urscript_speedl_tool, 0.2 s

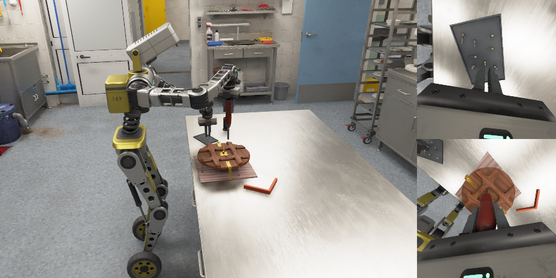R 96 616 1688, 0 100 0, 92 0 -40, 31. L -17 888 1977, 1 100 0, 98 -1 21, 8. Base. Camera 926, -1 42 91, 100 1 0

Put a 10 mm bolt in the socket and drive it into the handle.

speedl(in_tool([0.139, -0.185, -0.017, 0.00, 0.00, 0.00]), a=5) # right
rq_move(255) # right
speedl(in_tool([-0.013, -0.019, 0.014, 0.06, 0.01, 0.01]), a=5) # left
rq_move(234) # left
set_base([0.000, 0.000, 0.00])
